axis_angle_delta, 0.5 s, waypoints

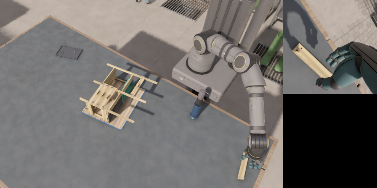R 360 437 64, 7 -36 -93, -20 91 -36, 38, tips 12 14 105, 18 64 106, 3 65 105. Base. Camera 984 296 1138, -48 -35 -81, -61 80 1

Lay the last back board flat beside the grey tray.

position: -2.9 0.2 -3.9; rotation: -0.85 -0.51 -0.11 0.7; gripper: 3.8; thumb: 0.0 -0.1 0.0; index: 0.0 0.0 0.0; middle: 0.0 0.1 0.0
base: 0.0 0.0 0.0
